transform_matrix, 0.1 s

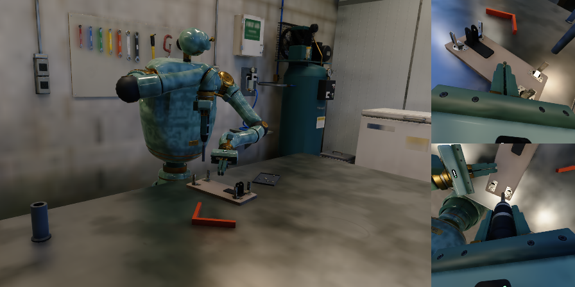R 412 -151 233, -1 0 -100, 71 -70 -1, 33. L 450 -88 63, 56 -71 -42, -78 -62 0, 2. Base. Camera 1353 -945 447, -72 66 -21, 67 75 4
right matrix: 0.705 0.709 -0.008 0.412 0.709 -0.705 -0.001 -0.151 -0.007 -0.005 -1.000 0.233; gripper: 0.033
left matrix: 0.259 -0.785 0.563 0.450 -0.335 -0.620 -0.710 -0.088 0.906 -0.005 -0.424 0.063; gripper: 0.002
base: 0.000 0.000 0.000

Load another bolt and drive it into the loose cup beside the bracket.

right matrix: 0.705 0.709 -0.003 0.441 0.709 -0.705 0.001 -0.116 -0.002 -0.003 -1.000 0.245; gripper: 0.000
left matrix: 0.214 -0.696 0.685 0.467 -0.223 -0.718 -0.660 -0.068 0.951 -0.012 -0.309 0.080; gripper: 0.000
